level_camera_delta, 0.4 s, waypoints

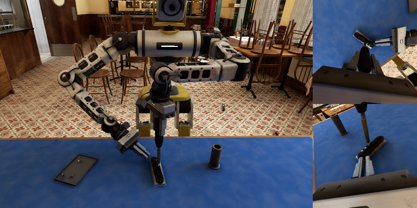R -35 554 641, 78 47 -42, -47 0 -88, 7. L 16 390 588, 0 100 0, -54 0 84, 31. Base. Camera 588, 1 44 90, 100 -2 0

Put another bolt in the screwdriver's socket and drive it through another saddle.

R499500501499500499501 L500498502500500500469 B500500500
